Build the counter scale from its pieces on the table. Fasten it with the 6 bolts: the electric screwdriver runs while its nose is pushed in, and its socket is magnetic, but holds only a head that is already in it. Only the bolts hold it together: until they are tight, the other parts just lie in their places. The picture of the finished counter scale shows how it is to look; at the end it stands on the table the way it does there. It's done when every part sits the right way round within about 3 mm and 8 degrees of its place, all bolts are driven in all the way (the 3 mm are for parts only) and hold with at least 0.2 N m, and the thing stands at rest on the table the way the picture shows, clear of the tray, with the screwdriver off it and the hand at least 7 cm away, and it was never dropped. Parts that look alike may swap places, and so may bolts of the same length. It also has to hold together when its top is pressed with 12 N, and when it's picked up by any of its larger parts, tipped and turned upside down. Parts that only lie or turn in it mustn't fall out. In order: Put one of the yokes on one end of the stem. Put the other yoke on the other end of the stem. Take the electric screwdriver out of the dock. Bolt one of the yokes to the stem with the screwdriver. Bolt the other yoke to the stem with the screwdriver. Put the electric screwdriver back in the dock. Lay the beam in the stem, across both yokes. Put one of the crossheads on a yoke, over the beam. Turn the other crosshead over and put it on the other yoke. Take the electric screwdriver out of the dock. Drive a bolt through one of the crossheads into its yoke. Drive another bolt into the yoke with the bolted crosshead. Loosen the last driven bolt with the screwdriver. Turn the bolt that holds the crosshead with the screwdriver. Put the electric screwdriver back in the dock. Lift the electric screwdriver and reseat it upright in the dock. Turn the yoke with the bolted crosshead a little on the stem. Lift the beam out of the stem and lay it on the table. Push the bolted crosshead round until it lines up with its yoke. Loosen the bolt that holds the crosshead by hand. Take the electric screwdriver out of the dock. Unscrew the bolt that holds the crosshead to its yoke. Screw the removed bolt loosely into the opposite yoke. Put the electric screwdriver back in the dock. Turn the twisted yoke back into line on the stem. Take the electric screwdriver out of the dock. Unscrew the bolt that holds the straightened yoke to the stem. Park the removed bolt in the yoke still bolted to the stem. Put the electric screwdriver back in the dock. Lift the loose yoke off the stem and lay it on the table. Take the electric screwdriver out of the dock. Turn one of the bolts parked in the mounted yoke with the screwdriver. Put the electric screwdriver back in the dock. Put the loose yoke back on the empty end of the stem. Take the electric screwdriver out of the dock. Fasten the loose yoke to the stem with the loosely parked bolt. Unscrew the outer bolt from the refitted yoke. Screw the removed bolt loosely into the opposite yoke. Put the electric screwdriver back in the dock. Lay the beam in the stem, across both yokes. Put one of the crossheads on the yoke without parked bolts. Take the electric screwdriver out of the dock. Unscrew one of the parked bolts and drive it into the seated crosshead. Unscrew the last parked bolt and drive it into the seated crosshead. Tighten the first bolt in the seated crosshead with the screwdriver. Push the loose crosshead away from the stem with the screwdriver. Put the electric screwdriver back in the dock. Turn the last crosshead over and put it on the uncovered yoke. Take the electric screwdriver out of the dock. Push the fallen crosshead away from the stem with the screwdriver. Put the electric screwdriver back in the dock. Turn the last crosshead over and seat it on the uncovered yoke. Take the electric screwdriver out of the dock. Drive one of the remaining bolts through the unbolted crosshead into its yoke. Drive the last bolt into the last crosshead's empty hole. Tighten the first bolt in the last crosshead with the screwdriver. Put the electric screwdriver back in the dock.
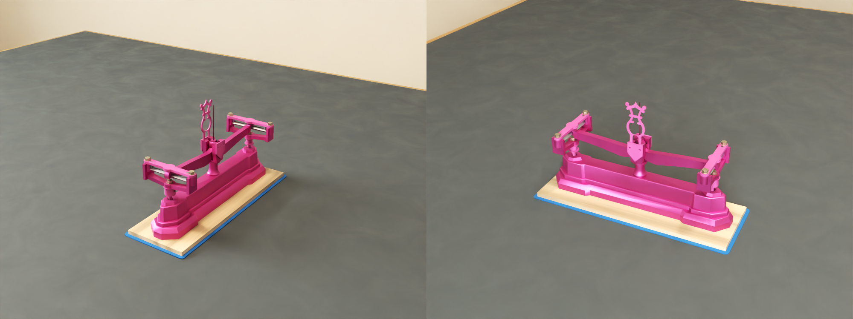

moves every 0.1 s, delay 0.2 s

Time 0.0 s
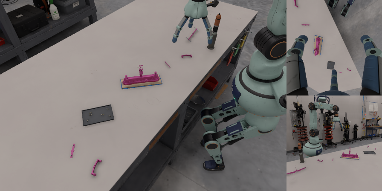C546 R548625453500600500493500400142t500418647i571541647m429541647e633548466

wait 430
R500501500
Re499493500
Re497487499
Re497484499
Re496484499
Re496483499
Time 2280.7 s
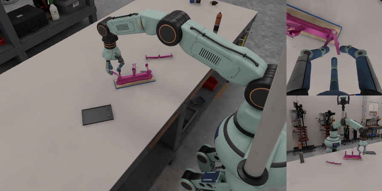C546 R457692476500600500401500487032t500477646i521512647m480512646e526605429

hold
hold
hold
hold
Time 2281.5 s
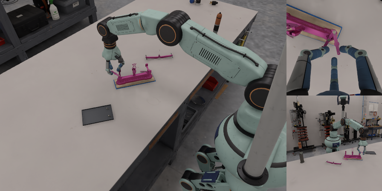C546 R457692476500600500401500487032t500477646i521512647m480512646e526605429

hold
hold
R500500500500501500500
hold
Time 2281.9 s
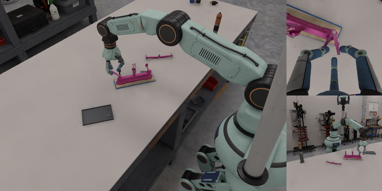C546 R457692476500600500401500487032t500477646i521512647m480512646e526605429

R500500501500501500500
R501500501500501500500
R501500500500501500500
hold
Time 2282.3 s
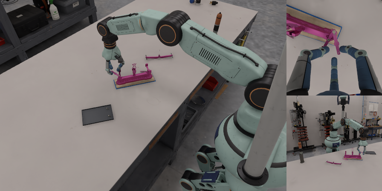C546 R457692476500600500401500488032t500477646i521512647m480512646e526605429

hold
Rt500499500i499499499
Rt500498501
hold
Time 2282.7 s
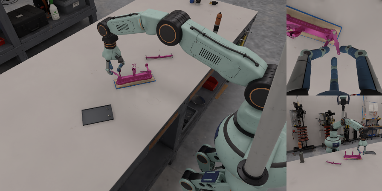C546 R457692476500600500401500489032t500477646i521512647m480512646e526605429

hold
hold
R500501501
hold
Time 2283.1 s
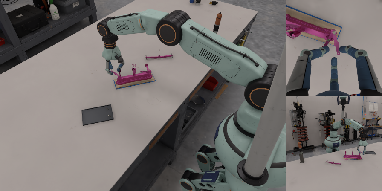C546 R457692476500600500401500489031t500476647i521512646m480512646e526605429

hold
hold
hold
hold
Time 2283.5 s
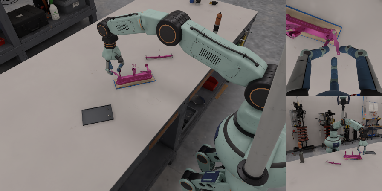C546 R457692476500600500401500489031t500476647i521512646m480512646e526605429

hold
hold
hold
Rt500498500
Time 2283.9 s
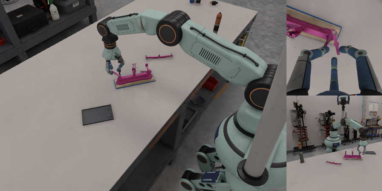C546 R457692476500600500401500489031t500476647i521512646m480512646e526605429

hold
hold
Rt500498501
hold
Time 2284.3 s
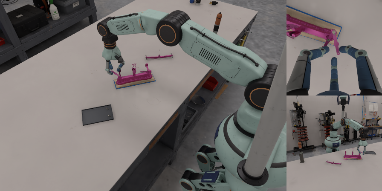C546 R457692476500600500401500489031t500476646i521512646m480512646e526605429

R501500501500501500500
R501500501500502500500
hold
hold
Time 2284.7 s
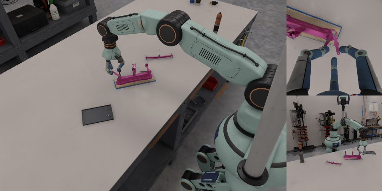C546 R457692476500600500400500491031t500477646i521512646m480512646e526605429

hold
Rt500497501
hold
hold
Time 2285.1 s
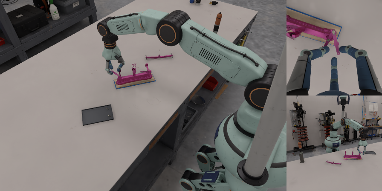C546 R457692476500600500400500491031t500477646i521512646m480512646e526605429

hold
hold
hold
hold
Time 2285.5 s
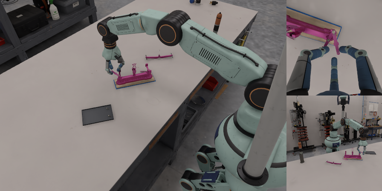C546 R457692476500600500400500491031t500476647i521512646m480512646e526605429

hold
hold
hold
hold
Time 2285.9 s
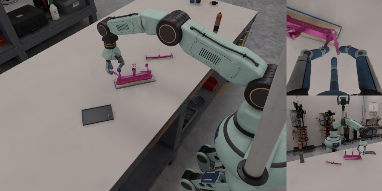C546 R457692476500600500400500491031t500476647i521512646m480512646e526605429

Rt500496501
hold
hold
hold
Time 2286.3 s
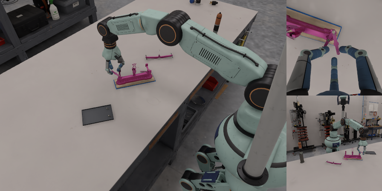C546 R457692476500600500400500491031t500476647i521512646m480512646e526605429

hold
hold
hold
Rt500497501
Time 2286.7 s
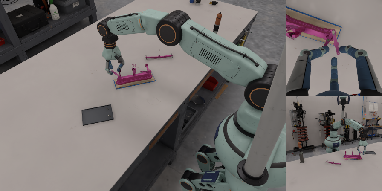C546 R457692476500600500400500491032t500476647i521512646m480512646e526605429

R502500501500501500500
hold
R501500502500501500500
R501500502500501500500
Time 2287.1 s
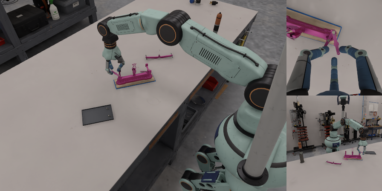C546 R457692476500600500400500492032t500476647i521512646m480512646e526604429

hold
Ri500500501
hold
hold
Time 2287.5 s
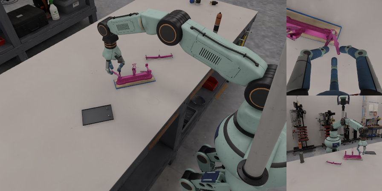C546 R457692476500600500400500493032t500476647i521512646m480512646e526605429

hold
hold
Ri500500499
hold
